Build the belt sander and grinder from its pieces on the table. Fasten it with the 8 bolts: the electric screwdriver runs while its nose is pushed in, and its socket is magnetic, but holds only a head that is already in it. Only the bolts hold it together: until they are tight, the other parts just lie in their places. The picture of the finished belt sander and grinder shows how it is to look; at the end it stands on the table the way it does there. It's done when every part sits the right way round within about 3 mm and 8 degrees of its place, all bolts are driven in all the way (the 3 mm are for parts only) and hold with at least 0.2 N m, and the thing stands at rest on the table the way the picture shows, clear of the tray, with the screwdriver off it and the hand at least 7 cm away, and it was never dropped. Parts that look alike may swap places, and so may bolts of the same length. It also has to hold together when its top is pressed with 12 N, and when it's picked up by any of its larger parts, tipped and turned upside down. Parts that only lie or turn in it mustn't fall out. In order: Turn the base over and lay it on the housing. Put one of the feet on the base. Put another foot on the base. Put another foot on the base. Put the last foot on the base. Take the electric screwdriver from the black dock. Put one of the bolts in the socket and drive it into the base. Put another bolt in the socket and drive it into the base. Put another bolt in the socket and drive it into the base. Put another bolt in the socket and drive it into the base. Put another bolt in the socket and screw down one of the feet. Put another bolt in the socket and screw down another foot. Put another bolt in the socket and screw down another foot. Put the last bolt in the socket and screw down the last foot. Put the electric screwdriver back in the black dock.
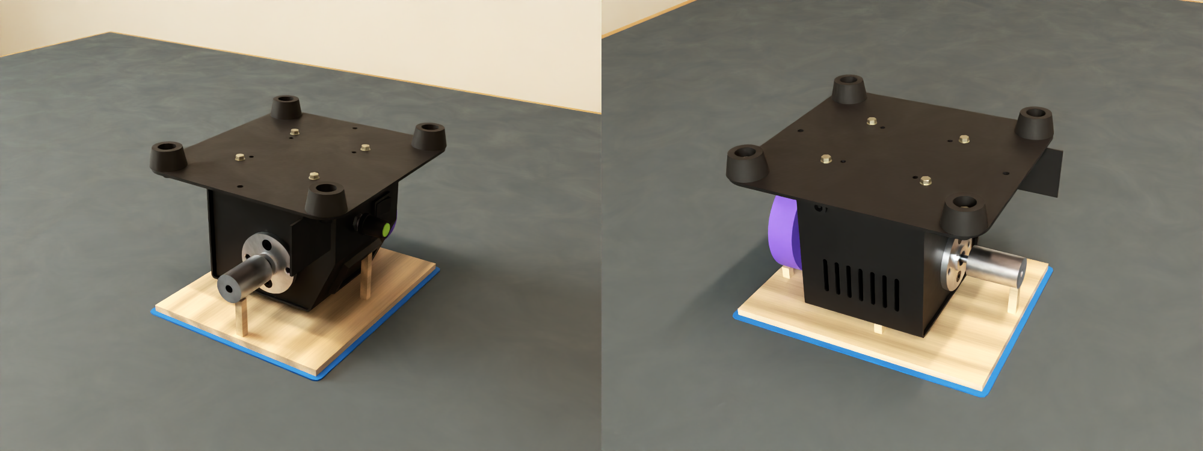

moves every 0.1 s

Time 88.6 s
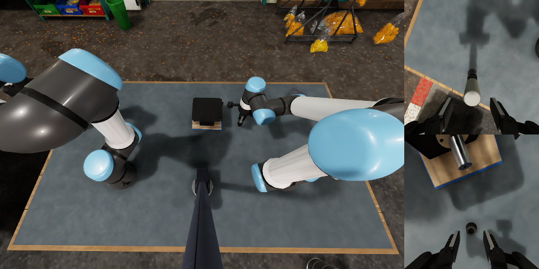C565 R555696368500600500538500592041 L322647362500600501546501411062

hold
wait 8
R500503499
R502509499
R503513498
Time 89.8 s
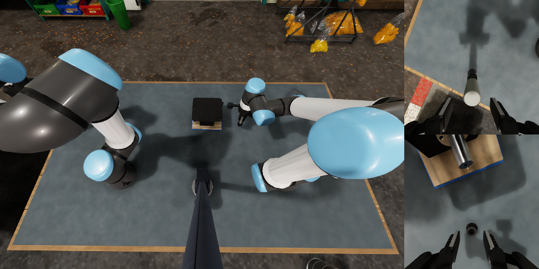C565 R555697368500600500538500592041 L322647362500600501546501411062

R502514499
R501512500
R501511500
R500507501
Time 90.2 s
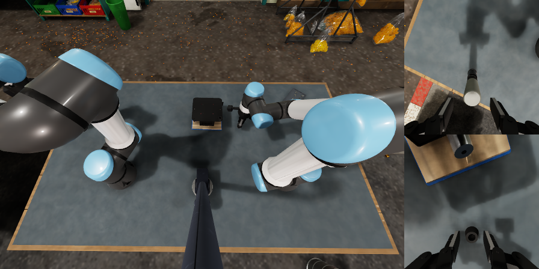C565 R556703367500600500538500592041 L322647362500600501546501411062

R500503501
hold
hold
R500500500500500500460
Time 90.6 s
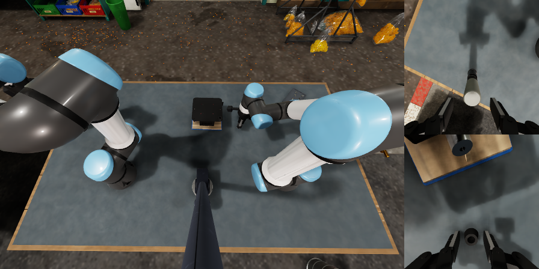C565 R556704367500600500538500592041 L322647362500600501546501411062

hold
hold
hold
hold
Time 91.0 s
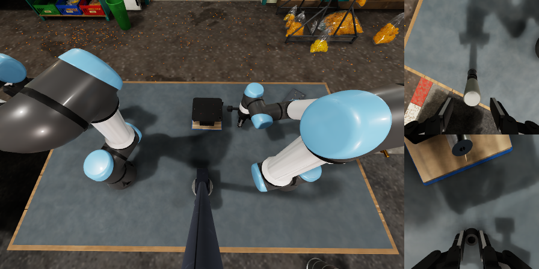C565 R556704367500600500538500592023 L322647362500600501546501411062

hold
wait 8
R500496500
R500489500
R498478501
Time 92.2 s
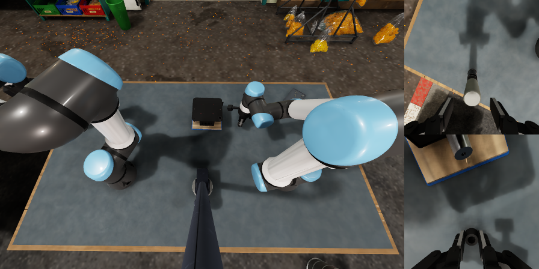C565 R556701367500600500538500592023 L322647362500600501546501411062

R496469502
R492460505500499500500
R488454508499498500500
R486452510499498500500
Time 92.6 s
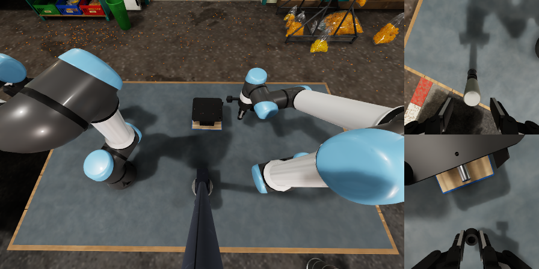C565 R552683370500600500537500593023 L322647362500600501546501411062

R487454511499498500500
R484458515499498500500
R477465521499497500500
R469477526499496500500
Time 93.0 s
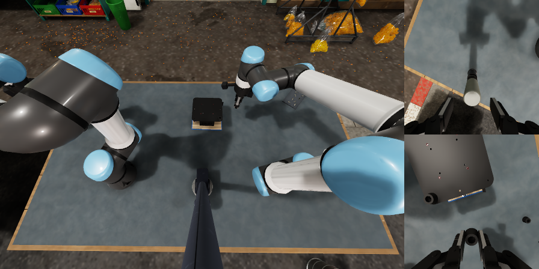C565 R543666377501600500533500594023 L322647362500600501546501411062

R464491529500495500500
R463502529500495501500
R464508527500496501500
R471513522501496501500
